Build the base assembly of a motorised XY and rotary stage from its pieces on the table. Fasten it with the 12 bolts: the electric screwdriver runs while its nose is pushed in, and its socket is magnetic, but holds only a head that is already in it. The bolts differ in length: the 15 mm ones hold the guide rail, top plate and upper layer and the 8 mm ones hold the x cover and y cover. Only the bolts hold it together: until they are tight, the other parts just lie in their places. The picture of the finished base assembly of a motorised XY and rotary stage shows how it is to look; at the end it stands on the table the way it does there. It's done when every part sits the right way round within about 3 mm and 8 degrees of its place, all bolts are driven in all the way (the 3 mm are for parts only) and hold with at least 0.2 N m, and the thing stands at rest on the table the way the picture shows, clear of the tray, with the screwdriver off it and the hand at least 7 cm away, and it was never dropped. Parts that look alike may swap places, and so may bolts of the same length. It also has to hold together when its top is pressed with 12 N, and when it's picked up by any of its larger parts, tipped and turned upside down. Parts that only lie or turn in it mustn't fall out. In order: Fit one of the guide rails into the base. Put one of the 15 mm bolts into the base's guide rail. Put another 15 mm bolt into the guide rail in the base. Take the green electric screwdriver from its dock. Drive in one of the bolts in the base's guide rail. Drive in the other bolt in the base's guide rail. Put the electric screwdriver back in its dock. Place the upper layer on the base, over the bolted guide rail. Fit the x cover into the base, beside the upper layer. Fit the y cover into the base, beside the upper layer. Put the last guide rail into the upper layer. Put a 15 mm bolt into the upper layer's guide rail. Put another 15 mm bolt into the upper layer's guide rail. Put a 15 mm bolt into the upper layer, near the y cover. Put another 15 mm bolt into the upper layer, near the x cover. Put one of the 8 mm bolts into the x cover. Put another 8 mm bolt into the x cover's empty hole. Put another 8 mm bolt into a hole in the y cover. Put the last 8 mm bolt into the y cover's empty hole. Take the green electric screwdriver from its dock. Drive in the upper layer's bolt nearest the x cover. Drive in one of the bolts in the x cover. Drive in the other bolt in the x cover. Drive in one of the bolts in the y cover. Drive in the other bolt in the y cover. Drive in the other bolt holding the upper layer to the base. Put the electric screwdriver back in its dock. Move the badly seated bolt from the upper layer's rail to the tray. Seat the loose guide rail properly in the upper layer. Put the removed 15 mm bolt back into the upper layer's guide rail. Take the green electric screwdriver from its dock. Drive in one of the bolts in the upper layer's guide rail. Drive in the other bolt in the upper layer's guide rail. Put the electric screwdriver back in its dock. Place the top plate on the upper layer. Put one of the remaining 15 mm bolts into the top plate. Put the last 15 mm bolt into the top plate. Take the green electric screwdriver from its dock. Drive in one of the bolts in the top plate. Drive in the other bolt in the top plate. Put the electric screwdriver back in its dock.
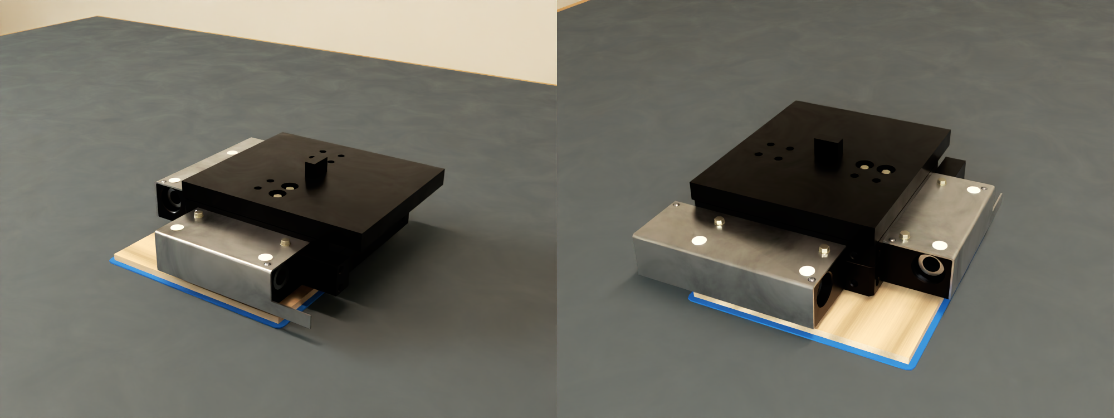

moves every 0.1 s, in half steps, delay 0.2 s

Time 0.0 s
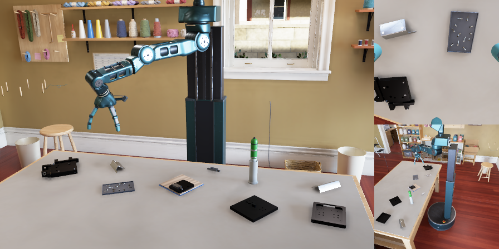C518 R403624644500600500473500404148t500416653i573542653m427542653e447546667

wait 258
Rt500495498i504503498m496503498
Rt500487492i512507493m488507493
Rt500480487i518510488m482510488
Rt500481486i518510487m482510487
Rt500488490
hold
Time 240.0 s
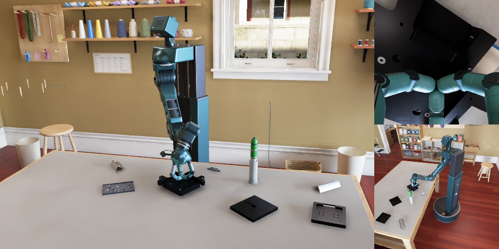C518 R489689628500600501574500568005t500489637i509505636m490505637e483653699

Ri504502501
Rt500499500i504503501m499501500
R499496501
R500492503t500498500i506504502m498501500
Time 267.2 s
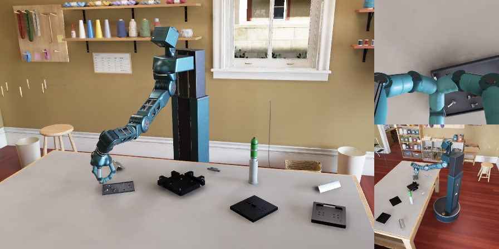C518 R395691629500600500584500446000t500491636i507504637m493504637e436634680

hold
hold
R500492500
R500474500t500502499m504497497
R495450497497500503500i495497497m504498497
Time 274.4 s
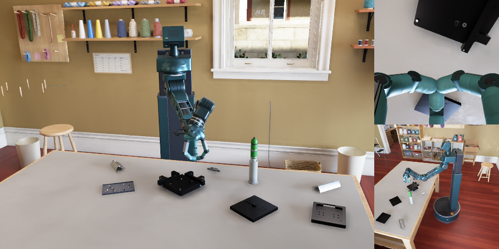C518 R506657607505599486584504555000t500491636i507504637m493504637e503641675

R480566537514484505500m502498498
R489558521508490503500m502498498
R493554512504494502500m501498498
R498546504m501498498
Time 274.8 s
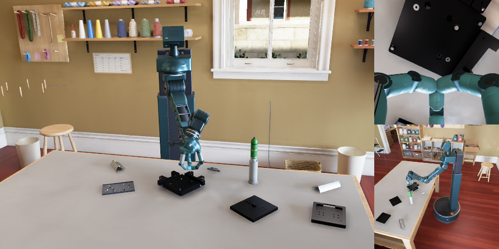C518 R500673617501600498575500566000t500491636i507504637m493504637e499653681

R500540502m502498498
R500526500m502498499
R500512500
hold
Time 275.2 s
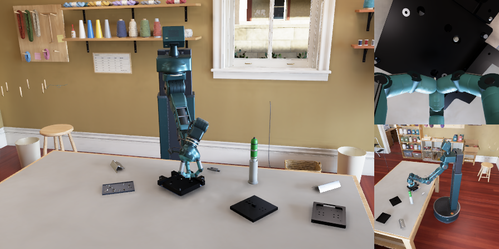C518 R499683619500600500574500568000t500491636i507504637m493504637e497659685

Rm502498498
Rm502498498
Rm502498498
Rm502498498
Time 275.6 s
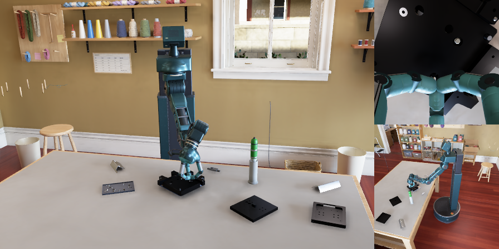C518 R499684619500600500574500568000t500491636i507504637m493504637e497659686

Rm502498498
Rm502498498
Rm502498498
Rm502498498
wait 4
Ri499498499
hold
R500504498
R500510496
R498516496
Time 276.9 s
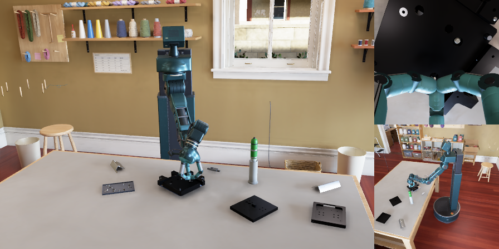C518 R499684619500600500574500568000t500491636i507504637m493504637e497659686

R498516496
R498512498i499498499
R500506498i499498499
Ri499498499
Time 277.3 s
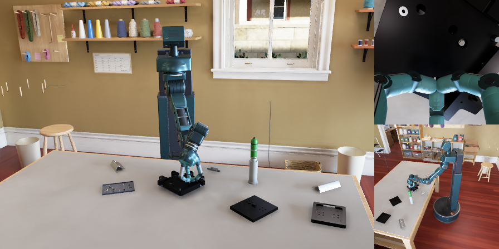C518 R499687618500600500574500568000t500491636i507504637m493504637e497660686

Ri499498499
Ri499498499
Ri499498499
R500502500i499498499
R500506500i499498499
Ri499498499
Ri499498499m502498499
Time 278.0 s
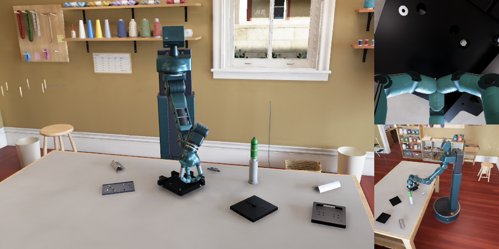C518 R499688617500600500574500568000t500491636i507504637m493504637e497660686

Ri499498499m502498499
Ri499498499m502498499
Ri499498499m502498499
Ri499498499m502498499
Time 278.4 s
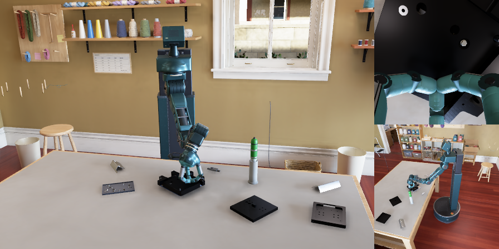C518 R499688617500600500574500568000t500491636i507504637m493504637e497660686

Ri499498499m502498499
R500502500i499498499m502498499
R498498500i499498499m502498499
Ri499498499m502498499
R500498500i499498499
Ri499498499
R500498502i499498499
Ri499498499
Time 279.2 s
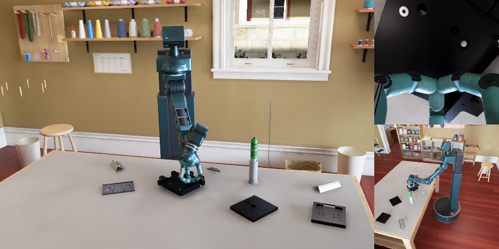C518 R499688617500600500574500568000t500491636i507504637m493504637e497660686

Ri499498499
Ri498498499
Ri498498499
Ri499498498m502498498
Ri499498498m502498498
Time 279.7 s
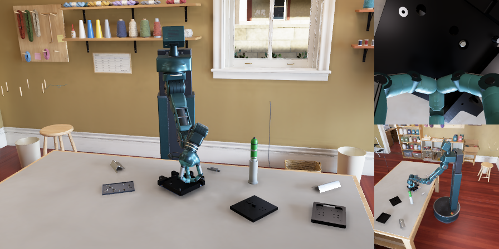C518 R499688618500600500574500568000t500491636i507504637m493504637e497660686

R500504500i499498498m502498498
R500506500i498498499m502498499
R500506500i498498499m502498499
Ri498498499m501498499
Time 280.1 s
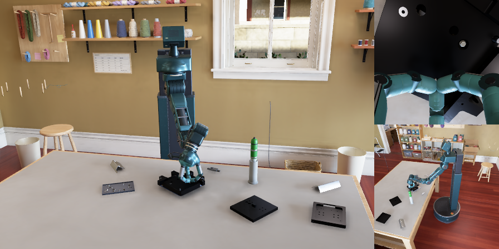C518 R499688618500600500574500568000t500491636i507504637m493504637e497660686

Ri498498499m502498499
Ri498498499m502498499
Ri498498499m502498499
Ri498498499m501498499
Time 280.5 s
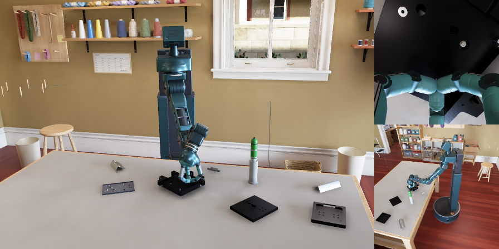C518 R499688618500600500574500568000t500491636i507504637m493504637e497660686

Ri498498499m501498499
R500500500i498498499m501498499
R500492500i498498499m502498499
R500486500i498498499m502498499
R500482500i498498499m502498499
R500486502i498498499m502498499
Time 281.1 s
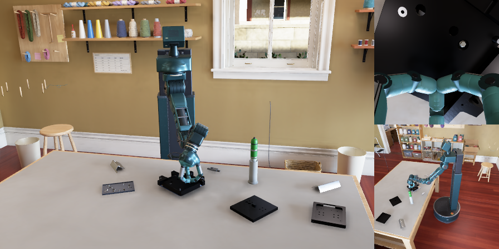C518 R499688618500600500574500568000t500491636i507504637m493504637e497660686

Ri498498499m501498499
Ri498498499m501498499
Rm501498499
Ri498498498m501498498
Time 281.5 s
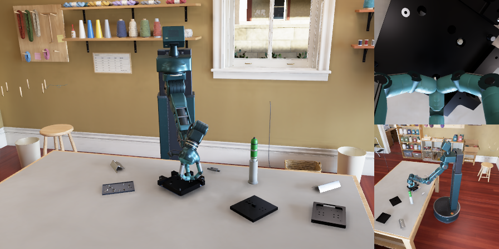C518 R499685618500600500574500568000t500491636i507504637m493504637e497659686

Ri498498498m501498498
Ri499498499m502498499
Ri499498499m502498499
Ri499498499m502498499
Ri498498499m502498499
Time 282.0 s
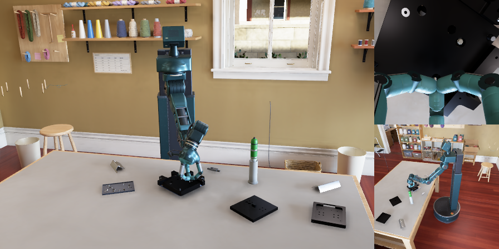C518 R499685618500600500574500568000t500491636i507504637m493504637e497659686

Ri498498499m502498499
Ri498498499m501498499
Rt500502499i498498498m501498498
R500502498i498498498m502498498
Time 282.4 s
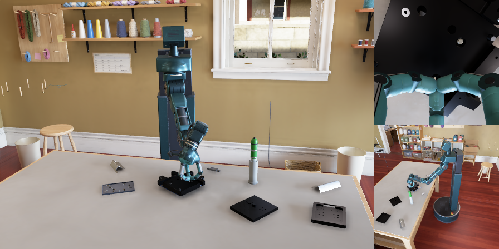C518 R499685618500600500574500568000t500491636i507504638m493504637e497659686

R502508498i499498498m502498498
R502512500i499498499m502498499
R502514502i499498499m502498499
R500510500i498498499m502498499
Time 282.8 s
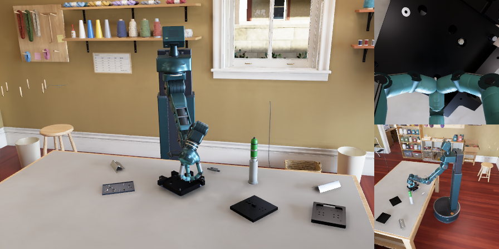C518 R499686618500600500574500568000t500491636i507504637m493504637e497659686

Ri498498498m501498498
Ri498498498m501498498
Ri498498498m501498498
Ri498498499m502498499
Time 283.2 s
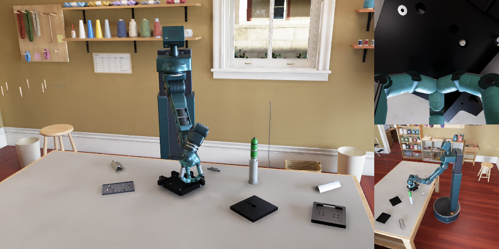C518 R499688618500600500574500568000t500491637i507504638m493504637e497660686

Ri499498499m502498499
R500502500i499498499m502498499
R500504500i498498498
Ri498498498m502498498
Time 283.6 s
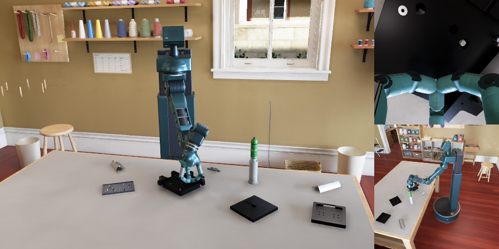C518 R499688618500600500574500568000t500491636i507504637m493504637e497660686

R500504500i498498498m502498498
Rm501498499
Ri498498499m501498499
Ri498498499m502498499
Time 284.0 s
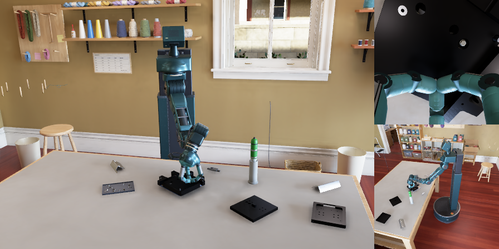C518 R499688618500600500574500568000t500491636i507504637m493504637e497660686

Ri498498499m502498499
Ri498498499m502498499
R500502500m502498499
R500498500m502498499
R500496500m502498499
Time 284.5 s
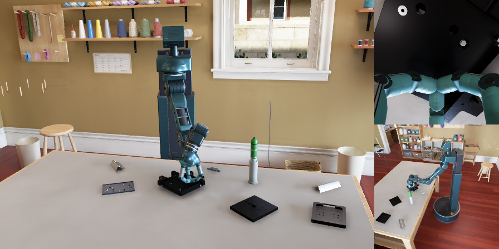C518 R499688618500600500574500568000t500491636i507504637m493504637e497660686

Ri498498498m501498498
Ri498498498m501498498
R500500502i498498498
Rm502498499
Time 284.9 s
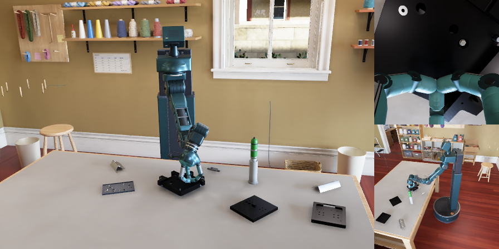C518 R499688618500600500574500568000t500491637i507504637m493504637e497660686

Rm502498499
Rm502498499
Rm502498499
Ri498498498
